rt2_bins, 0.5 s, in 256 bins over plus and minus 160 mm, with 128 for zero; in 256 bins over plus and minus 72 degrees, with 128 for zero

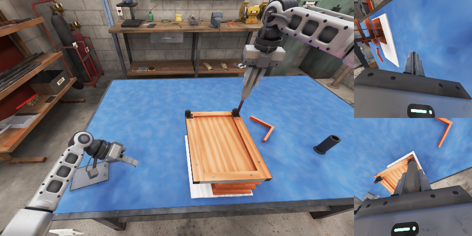R 584 -275 1090, 1 -1 -100, -22 -98 0, 29. L 398 174 827, 0 -71 -70, 28 67 -69, 2. Base. Head 0 45. Camera 120 0 1364, 71 0 -71, 0 -100 0

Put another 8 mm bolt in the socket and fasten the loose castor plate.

0 128 128 128 128 128 128 255 128 94 130 118 186 168 249 128 128 128 128 128
